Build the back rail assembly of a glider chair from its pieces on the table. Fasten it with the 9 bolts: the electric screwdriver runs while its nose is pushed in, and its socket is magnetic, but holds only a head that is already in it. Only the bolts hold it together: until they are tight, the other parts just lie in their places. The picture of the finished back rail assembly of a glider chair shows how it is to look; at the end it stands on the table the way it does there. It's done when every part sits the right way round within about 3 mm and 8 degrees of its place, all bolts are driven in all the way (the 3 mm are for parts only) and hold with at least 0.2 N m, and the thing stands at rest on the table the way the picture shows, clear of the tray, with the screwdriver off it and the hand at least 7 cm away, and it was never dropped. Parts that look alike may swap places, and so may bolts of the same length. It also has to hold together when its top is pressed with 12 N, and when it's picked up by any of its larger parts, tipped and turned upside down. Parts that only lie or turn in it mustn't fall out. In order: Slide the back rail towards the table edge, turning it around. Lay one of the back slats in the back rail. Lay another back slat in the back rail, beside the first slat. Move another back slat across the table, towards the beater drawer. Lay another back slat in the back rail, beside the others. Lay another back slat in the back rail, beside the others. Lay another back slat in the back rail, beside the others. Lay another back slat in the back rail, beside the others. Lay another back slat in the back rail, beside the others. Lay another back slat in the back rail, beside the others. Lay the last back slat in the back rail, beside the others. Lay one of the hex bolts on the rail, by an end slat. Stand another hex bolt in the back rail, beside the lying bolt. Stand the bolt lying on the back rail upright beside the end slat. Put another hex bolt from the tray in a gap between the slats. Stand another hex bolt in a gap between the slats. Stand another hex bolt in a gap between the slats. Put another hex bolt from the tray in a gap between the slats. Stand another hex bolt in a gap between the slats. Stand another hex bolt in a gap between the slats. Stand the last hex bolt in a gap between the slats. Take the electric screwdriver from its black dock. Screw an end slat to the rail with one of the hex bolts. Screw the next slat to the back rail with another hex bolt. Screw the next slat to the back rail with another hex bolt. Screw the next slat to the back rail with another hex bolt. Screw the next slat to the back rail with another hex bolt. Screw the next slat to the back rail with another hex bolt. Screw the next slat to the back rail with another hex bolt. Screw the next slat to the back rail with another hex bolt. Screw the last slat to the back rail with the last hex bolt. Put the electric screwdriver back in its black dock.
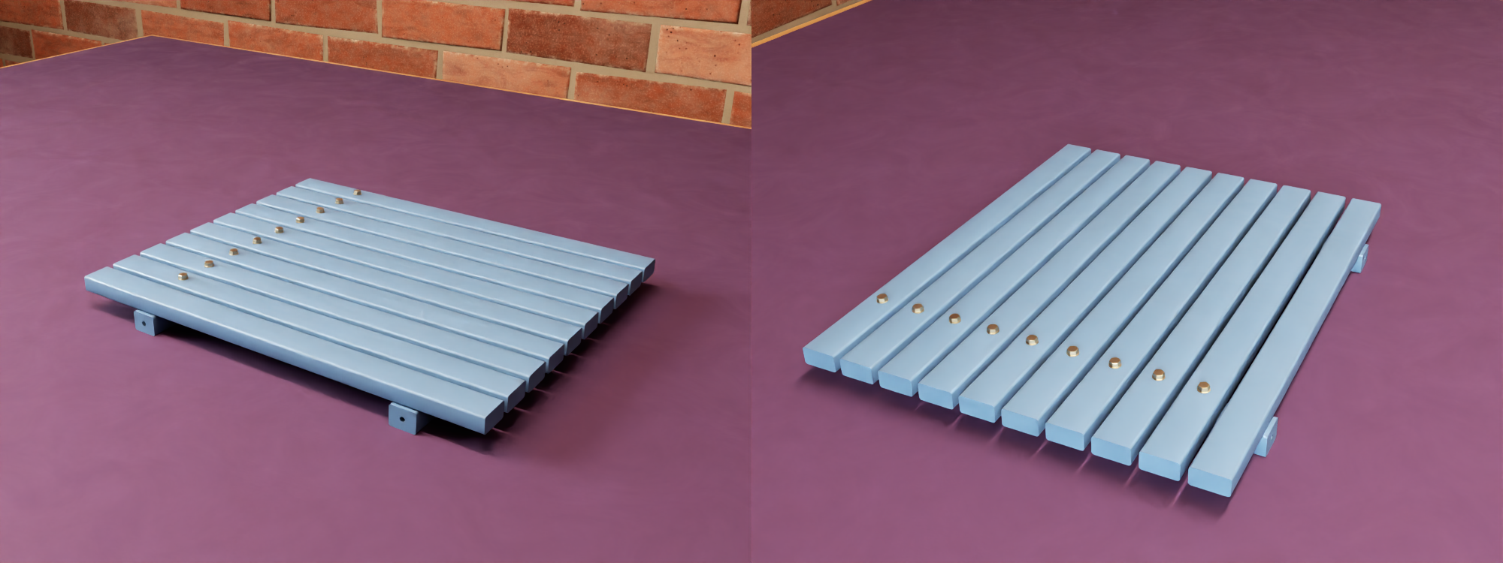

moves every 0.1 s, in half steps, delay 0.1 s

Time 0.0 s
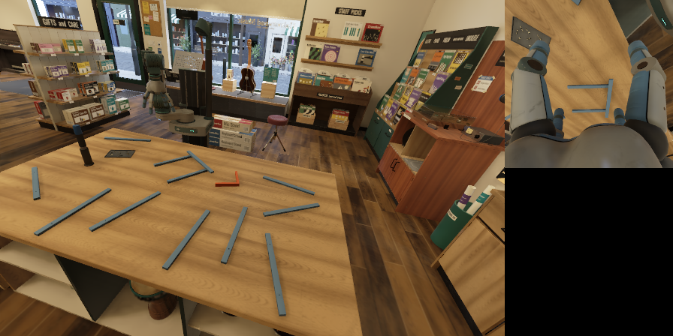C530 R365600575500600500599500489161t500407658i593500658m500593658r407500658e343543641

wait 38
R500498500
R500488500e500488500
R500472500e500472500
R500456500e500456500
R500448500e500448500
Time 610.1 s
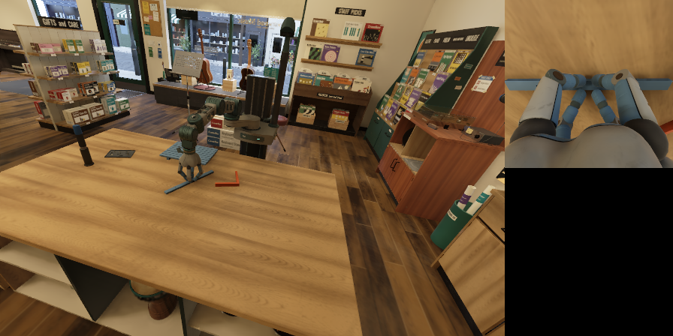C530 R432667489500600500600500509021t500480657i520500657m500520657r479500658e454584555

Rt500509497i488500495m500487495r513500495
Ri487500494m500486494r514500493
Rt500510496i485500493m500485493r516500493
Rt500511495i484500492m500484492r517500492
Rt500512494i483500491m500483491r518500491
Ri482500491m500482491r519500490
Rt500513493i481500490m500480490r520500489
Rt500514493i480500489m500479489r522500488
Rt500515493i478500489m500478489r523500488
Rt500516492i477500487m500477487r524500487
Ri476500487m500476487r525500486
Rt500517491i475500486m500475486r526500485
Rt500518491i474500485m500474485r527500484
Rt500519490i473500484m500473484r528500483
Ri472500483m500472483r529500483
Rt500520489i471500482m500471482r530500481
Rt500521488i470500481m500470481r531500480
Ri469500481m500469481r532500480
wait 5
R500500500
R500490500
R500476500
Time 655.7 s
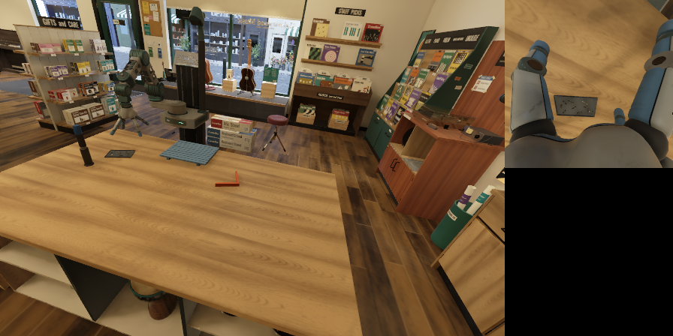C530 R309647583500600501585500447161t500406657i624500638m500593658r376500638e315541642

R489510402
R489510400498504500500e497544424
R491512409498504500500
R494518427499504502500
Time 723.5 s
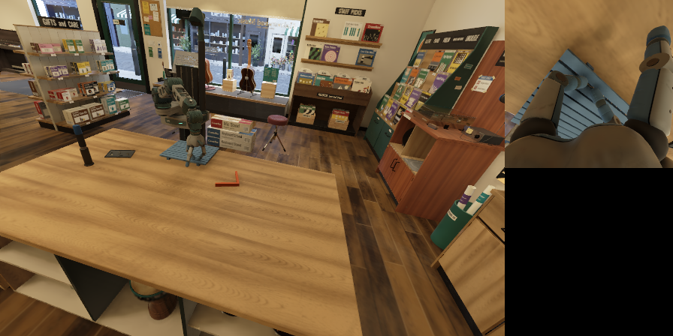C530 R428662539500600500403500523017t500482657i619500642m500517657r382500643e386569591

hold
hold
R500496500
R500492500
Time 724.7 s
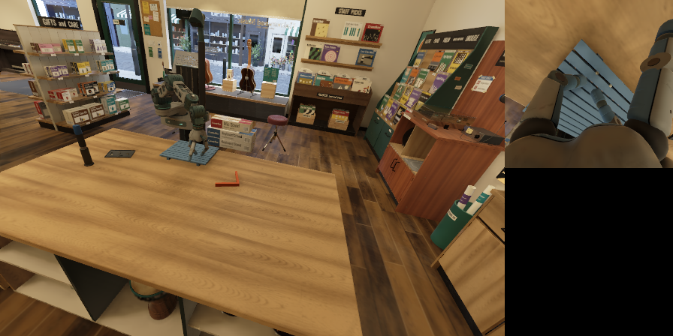C530 R432656546500600500403500523018t500481658i624500638m500518657r376500638e386565595

hold
hold
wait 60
R494500500
R482500501
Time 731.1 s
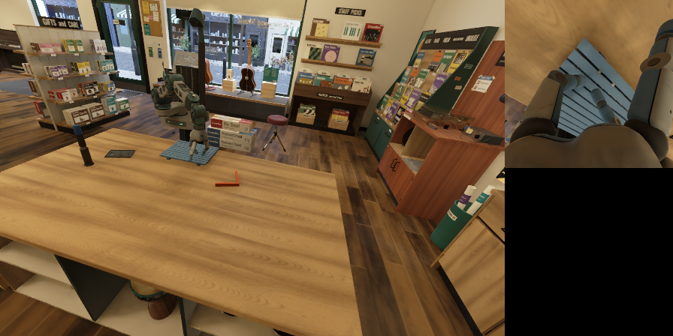C530 R432656546500600500403500523018t500481658i624500638m500518657r376500638e386565595

R463500499
R437500496
R416500493500502500500
R403496492
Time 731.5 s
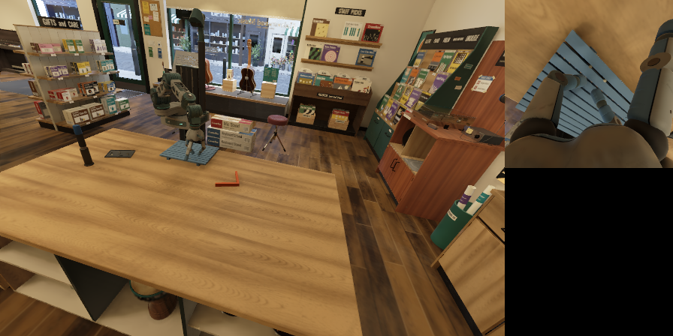C530 R424657545500600500403500523018t500481658i624500638m500518657r376500638e381563596

R400494495500502500500
R396494498500504500500e431484514
R394496498
R393498501502502501500
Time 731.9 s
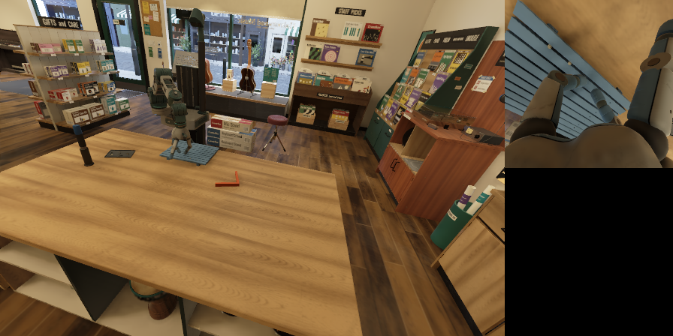C530 R400656544500600499403501525018t500481658i624500638m500518657r376500638e363557599

R395500502502502501500
R397500502500504500500
R396498504500504500500
R399500507
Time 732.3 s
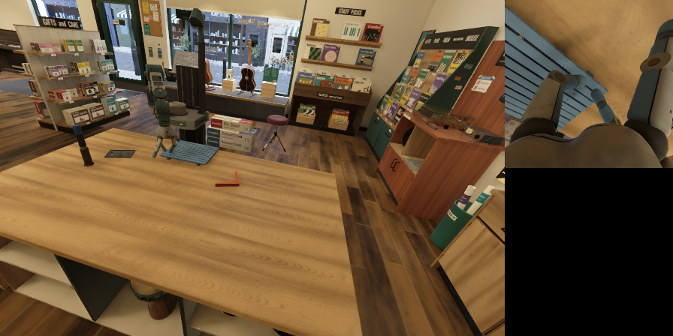C530 R377656545500600499404501527018t500481658i624500638m500518657r376500638e350554602

R399502509500502502500
R398500512e444494523
R397498516500504500500
R400498519
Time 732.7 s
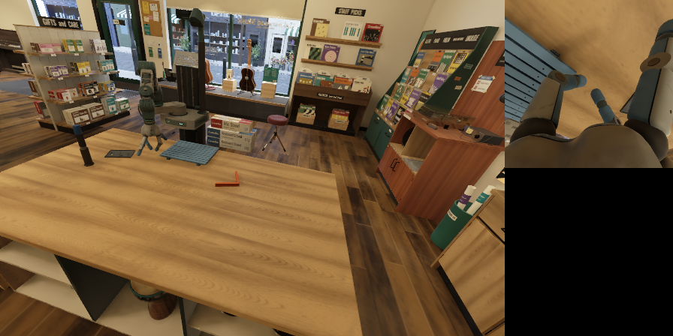C530 R355656547500600499404500528018t500481658i624500638m500518657r376500638e338552607

R402500521
R402500521500502500500
R400498520500504500500
R401500523502504501500
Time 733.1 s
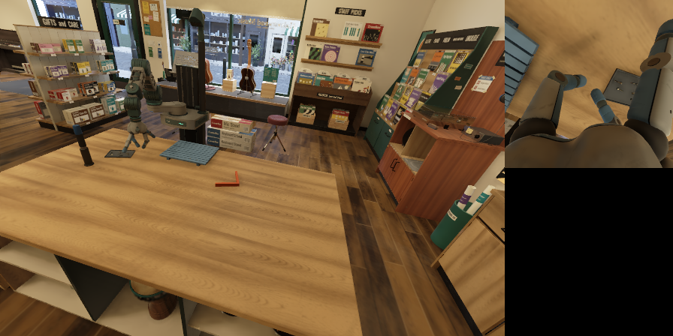C530 R337655551500600499405501530018t500481658i624500638m500518657r376500638e329550611

R402502527
R405502531500504500500e452502529
R412502529
R429510522
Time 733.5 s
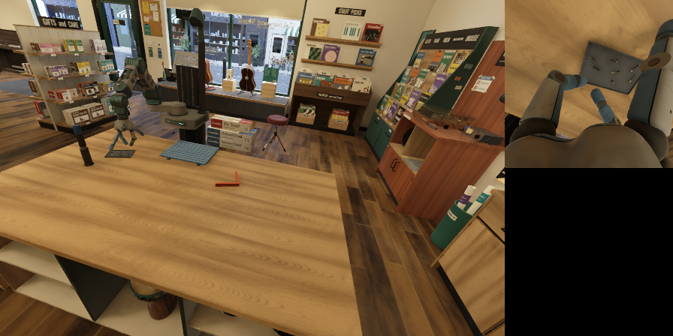C530 R313656557500600500406500533018t500481658i624500638m500518657r376500638e317550617

R452520514
R475522508
R491518504
hold
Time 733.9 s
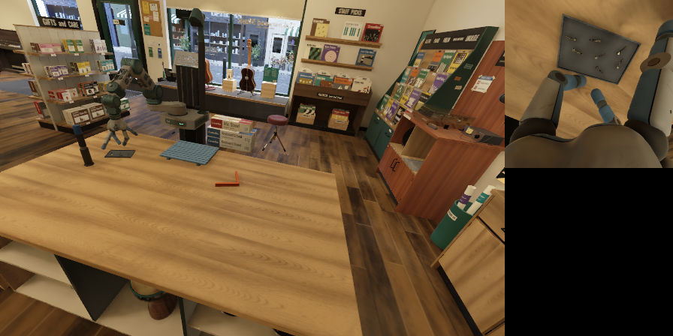C530 R304659560500600500406500533018t500481658i624500638m500518657r376500638e313551617

hold
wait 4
R500500500
hold
hold
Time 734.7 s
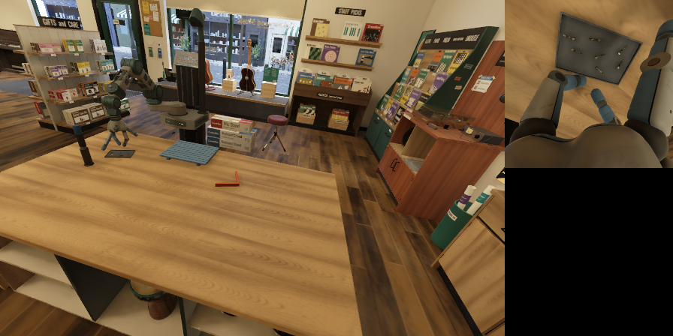C530 R304660560500600500406500533018t500481658i624500638m500518657r376500638e313551617

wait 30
R496504493500502498500
R492510485499502494500
R488518476498500490500
R484522471495500489500
R486524479496500491500
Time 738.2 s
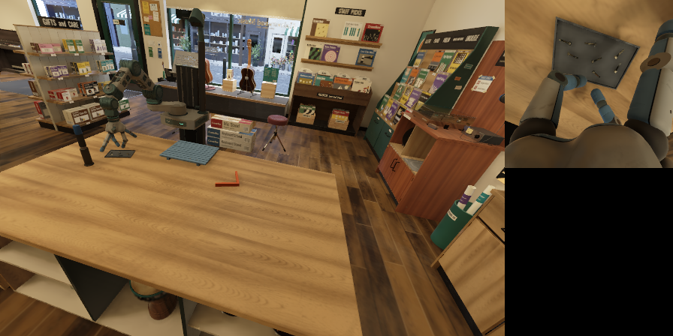C530 R302663556505600499406505533018t500481658i624500638m500518657r376500638e310555613

R491522490496500493500
R497516497
R498510499
hold
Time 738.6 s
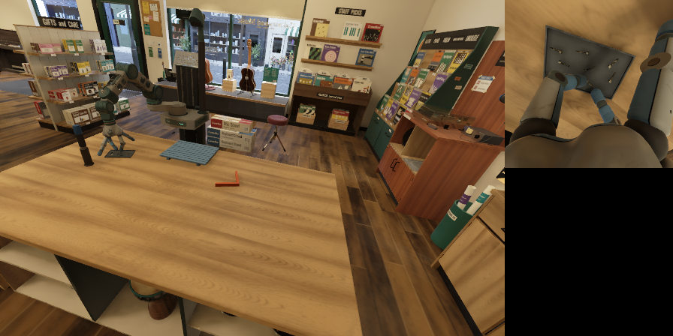C530 R301667554509600497406510533018t500481658i624500638m500518657r376500638e307558612

hold
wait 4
R500502500
R502504500
R502506500
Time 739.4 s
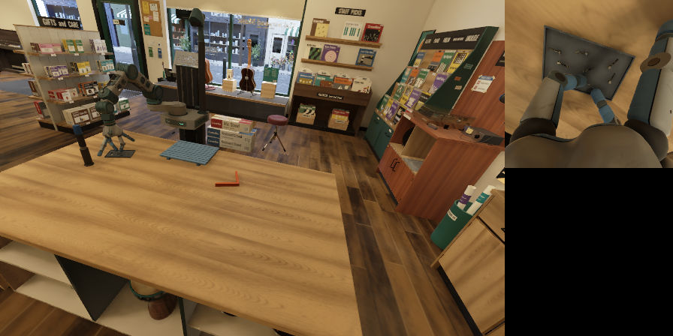C530 R301668554509600496406510533018t500481658i624500638m500518657r376500638e307558611

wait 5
Rm500501501
hold
Rt500506500m500497501
Rm500496501
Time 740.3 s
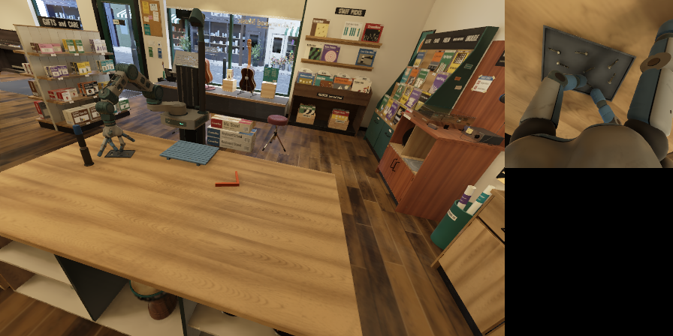C530 R301668554509600496406510533016t500482658i624500638m500517657r376500638e307558611

Rt500505499m500496500
Rm500498499
Rt500505497i498500502m500493496r503500503
Ri496500504r505500505
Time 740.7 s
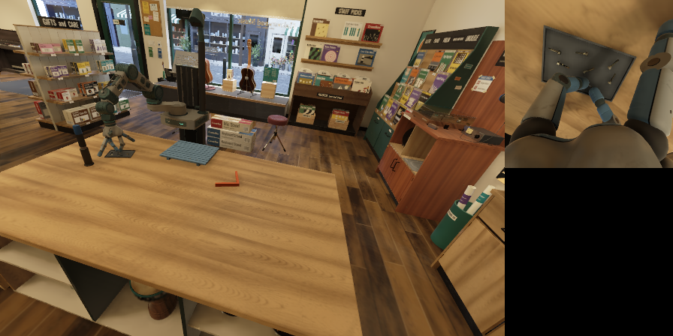C530 R301668554509600496406510533006t500488657i624500639m500513656r376500638e307558611

Rt500504498i495500505r507500506
Rt500503499i495500504m500494497r507500505
Ri495500504m500493497r506500504
Rt500504498i495500504m500492496r507500505
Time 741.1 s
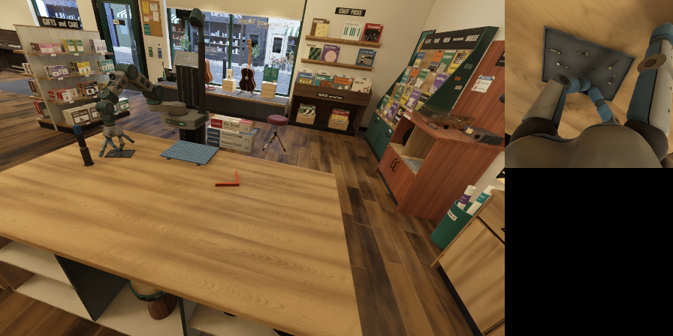C530 R301668554509600496406510533003t500490656i617500644m500512656r385500645e307558611

Rt500505497i493500505m500491495r507500505
Ri493500505m500490494r507500505
Rt500506497i494500504m500489494r507500504
Ri494500504r507500504
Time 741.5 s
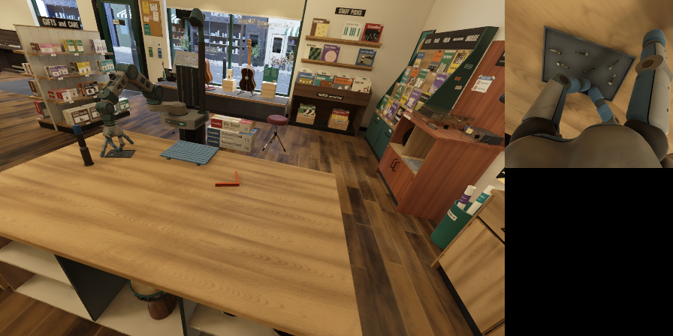C530 R301668554509600496406510533003t500490655i611500649m500512656r392500650e307558611

Ri494500503r508500504
Ri495500503r507500504
Ri496500502
Ri495500503r503500502
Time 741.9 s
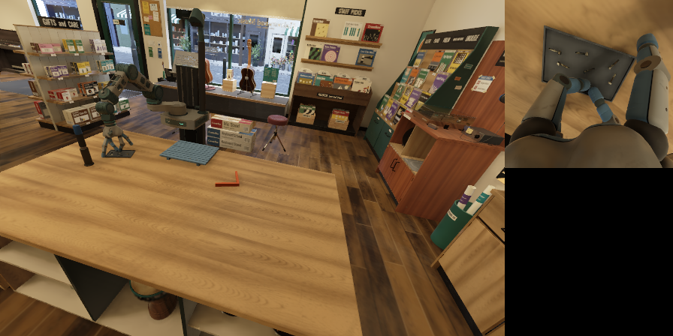C530 R301668554509600496406510533003t500490655i604500653m500512656r401500655e307558611

Ri496500502
hold
Ri498500501
Ri498500501
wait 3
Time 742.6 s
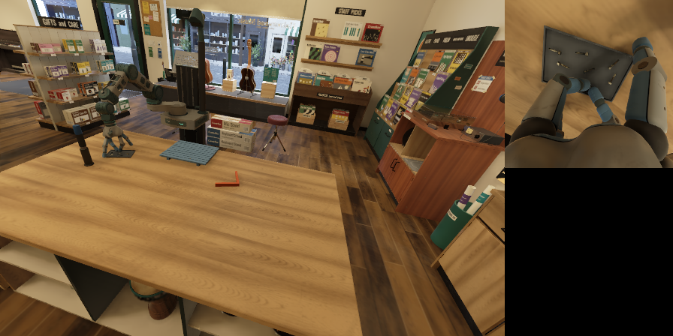C530 R301668554509600496406510533003t500490655i599500656m500512656r402500656e307558611

R500500500i499500500
R500496500
R500488500i499500500
R500478500
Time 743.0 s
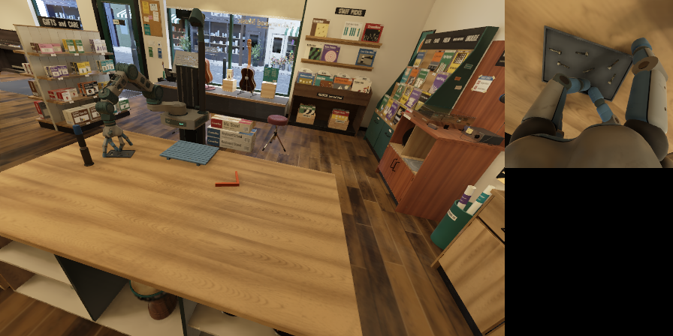C530 R301667554509600496406510533003t500490656i597500656m500512656r402500656e308558612

R506466500t500506497
R514458498
R534462495
R555470490502498501500e530488503
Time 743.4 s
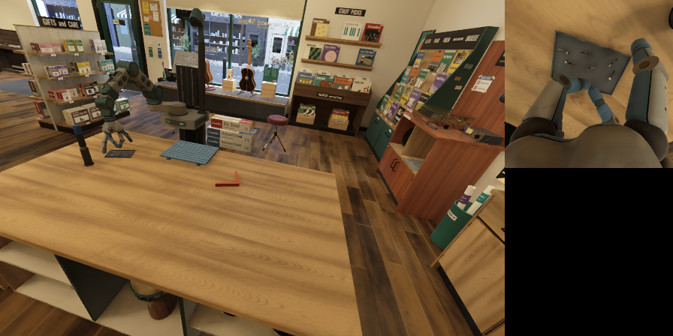C530 R303660554509600496406510533003t500490656i597500656m500511656r402500656e309555614

R577482485
R591490483500498502500
R598494481500496502500
R601494482
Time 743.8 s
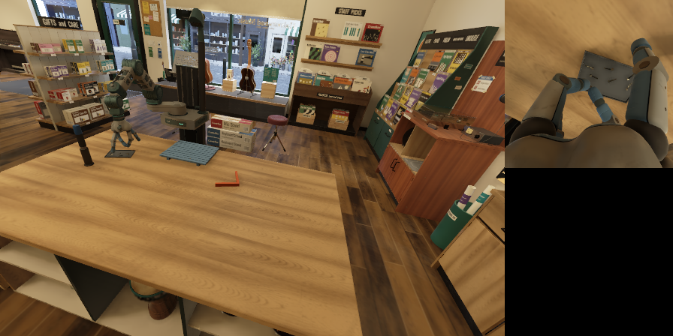C530 R323656550508600497405508531003t500490656i597500656m500511656r402500656e320552612

R602496486500498502500
R602498486500498502500
R602498488500496502500e554506484
R601498491500496502500
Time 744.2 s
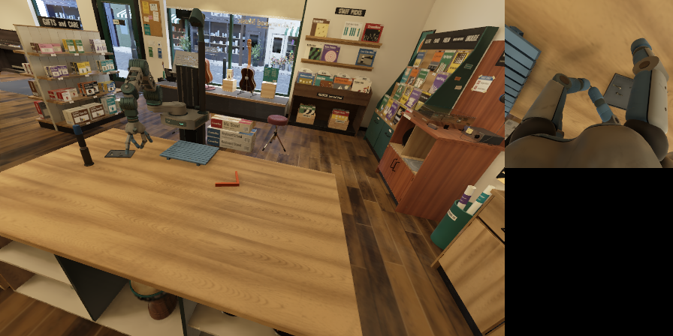C530 R345656547506600498405507530003t500490656i597500656m500511656r402500656e331551608

R599498493500498502500
R602498495500498502500
R602500496500496502500
R601500501500496502500
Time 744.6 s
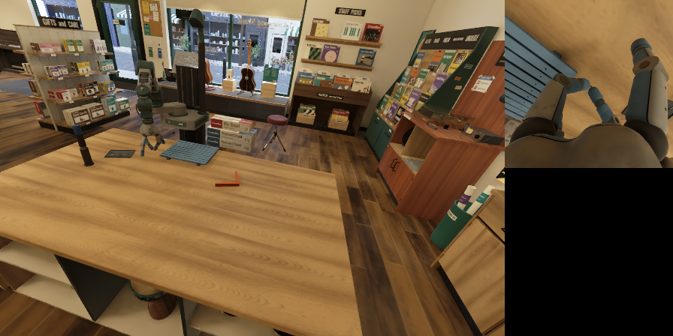C530 R366655546505600498404505528003t500490656i597500656m500511656r402500656e343552605

R600500503500498502500
R600498505500498502500e555512490
R599498508500498502500
R597500508500498502500
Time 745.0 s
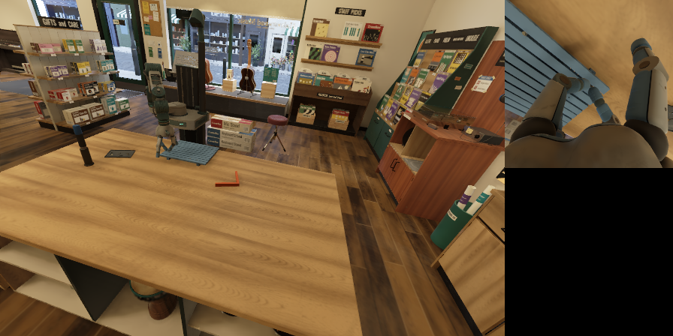C530 R385655547503600499404503526003t500490656i597500656m500511656r402500656e353554603

R598502512500496502500
R600500513
R601502517500498502500
R599504516500498502500
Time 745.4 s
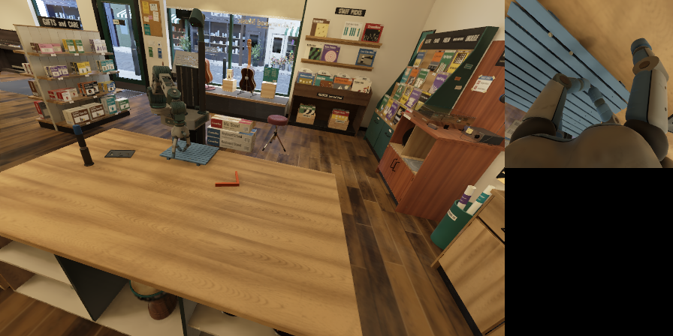C530 R409655550501600500403501525003t500490656i597500656m500511656r402500656e369557600

R594504513
R582502514500498500500e553522497
R561502511
R537506507500498500500
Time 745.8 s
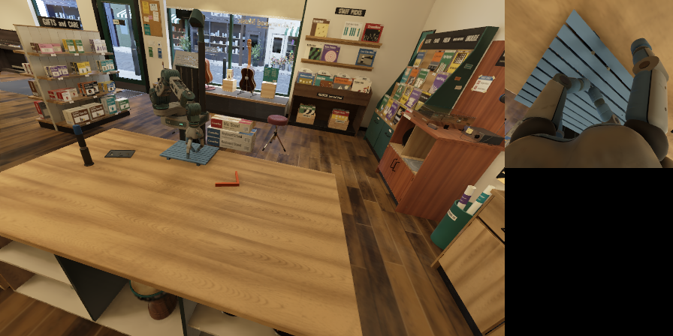C530 R426656552501600500403501523003t500490656i597500656m500511656r402500656e379559600

R515502502
hold
hold
hold
hold
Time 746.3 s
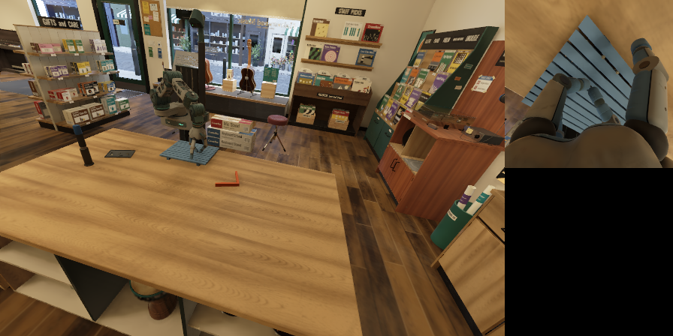C530 R429656553501600500403501523003t500490656i597500656m500511656r402500656e382561600

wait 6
R499504496
R496508491
R491512482
R487516474
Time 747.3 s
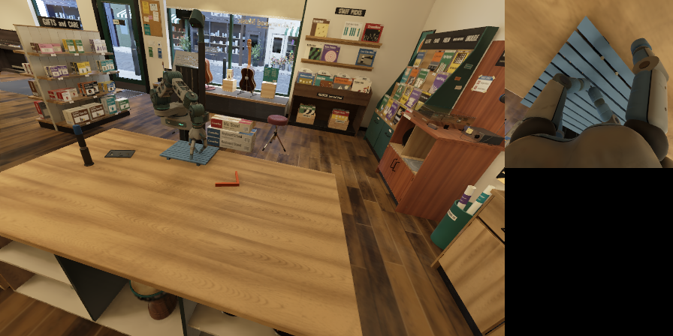C530 R428657552501600500403501523003t500490656i597500656m500511656r402500656e382562599

R488518476
R492518484
R496514493
R500510498
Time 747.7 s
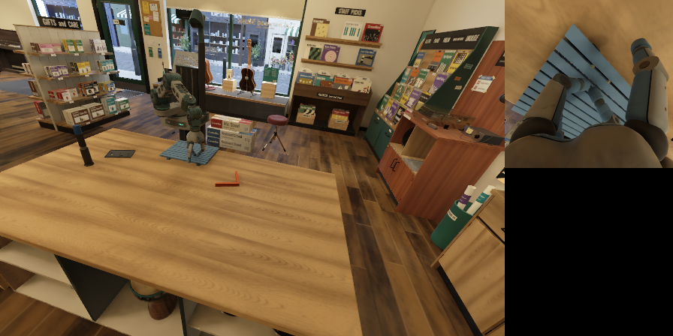C530 R426661547501600500403501523003t500490656i597500656m500511656r402500656e382565595

hold
R500502500
hold
hold
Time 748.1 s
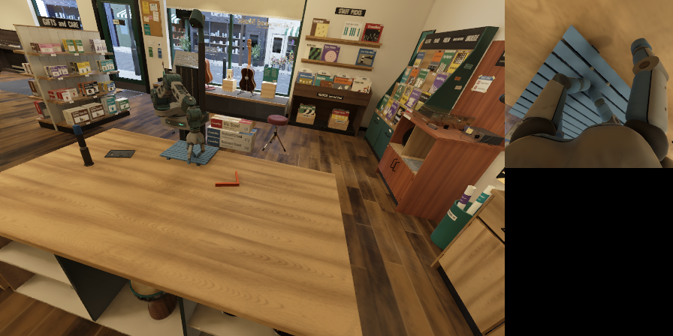C530 R426662547501600500403501523003t500490656i597500656m500511656r402500656e383565595

hold
hold
R500500500500500502500
Rt500503498i505500498m500493496r495500497
Rt500498500i514500492m500500499r486500492
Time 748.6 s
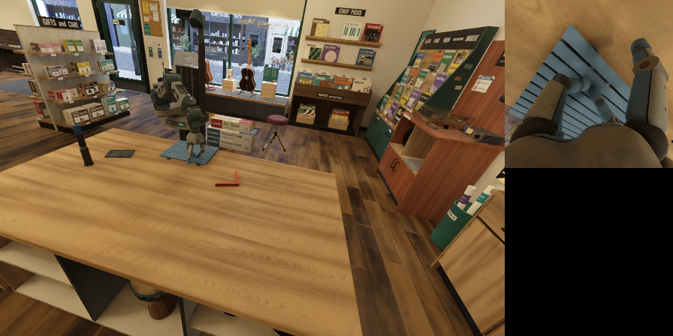C530 R426662547500600500403500523003t500490656i598500655m500511656r401500656e383565595

Rt500493501i522500486m500506501r479500486
Rt500492502m500508502r482500487
Ri513500491r486500489
Ri508500493m500503501
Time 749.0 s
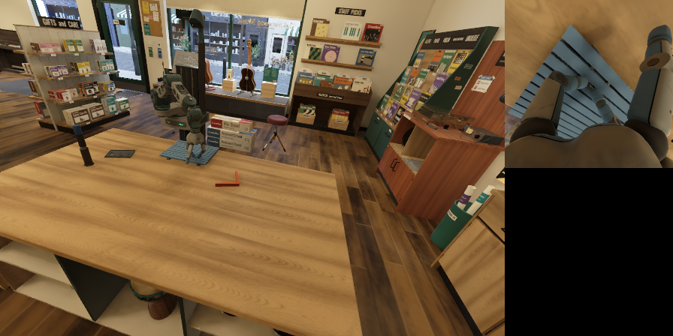C530 R426662547500600500403500523015t500483657i618500643m500517657r382500643e383565595

hold
hold
R498498500
R498494500
R498488500
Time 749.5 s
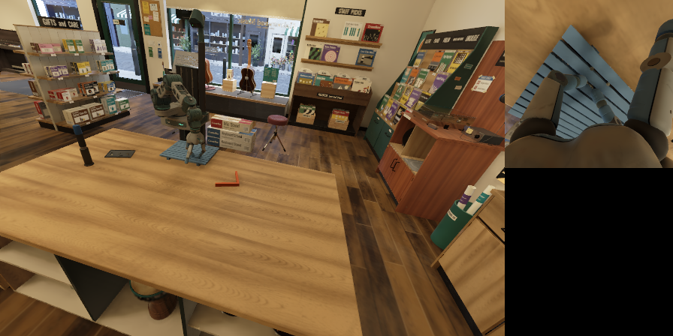C530 R426662547500600500403500523018t500481658i624500638m500518657r376500638e383565595

R500482502
R505480511
R509482520
R513486528
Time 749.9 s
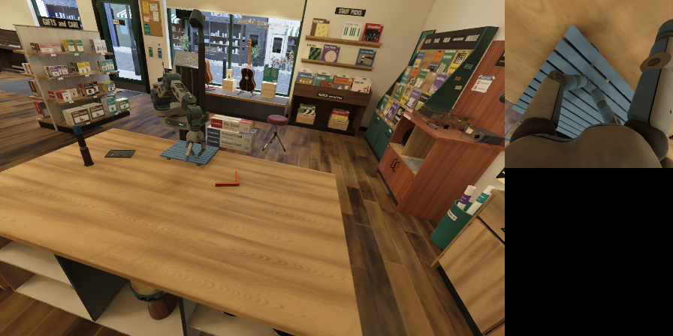C530 R426659548500600500403500523018t500481658i624500638m500518657r376500638e382563596

R515490527
R511496520
hold
R500500502
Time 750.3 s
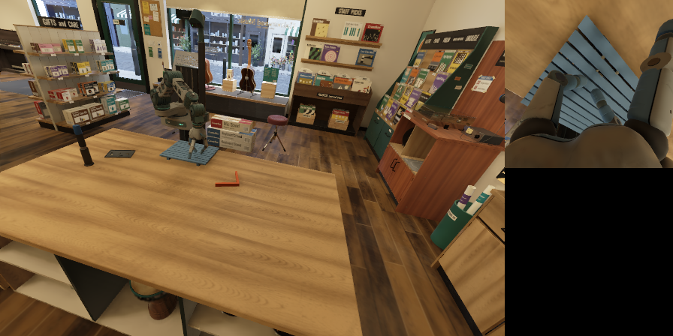C530 R429657553500600500403500523018t500481658i624500638m500518657r376500638e383561600

hold
hold
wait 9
R498500499500500498500
R494502491499504496500
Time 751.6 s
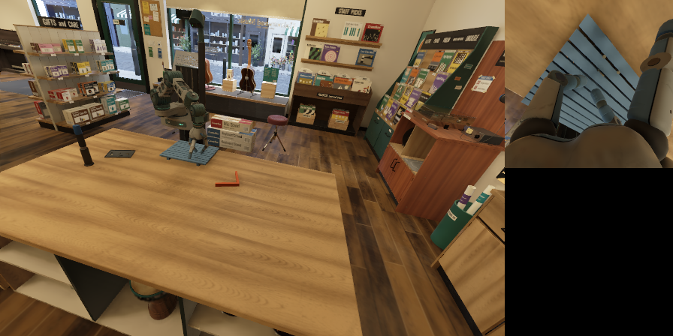C530 R429657553500600500403500523018t500481658i624500638m500518657r376500638e383561600

R489506482498508492500
R485510473497512488500
R484514471497514488500
R488516478498510490500
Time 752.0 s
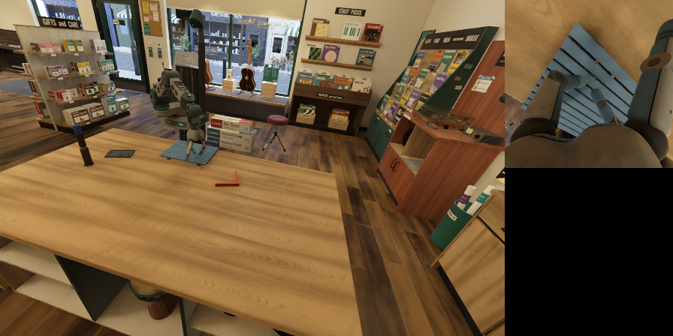C530 R426659548507600498405507530018t500481658i624500638m500518657r376500638e379561598

R495516489499506494500
R497510497
R500506498
hold
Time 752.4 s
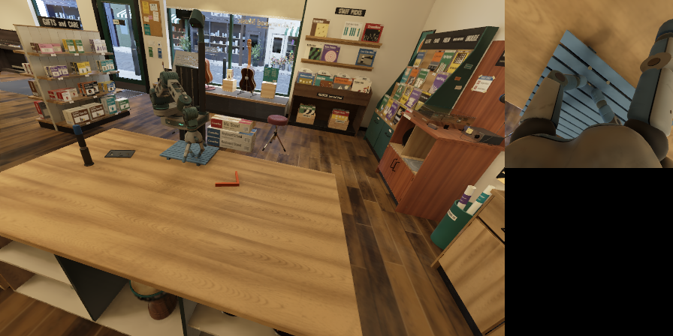C530 R426661547509600497406510533018t500481658i624500638m500518657r376500638e378562597

hold
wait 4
R500504502
R500508502
hold
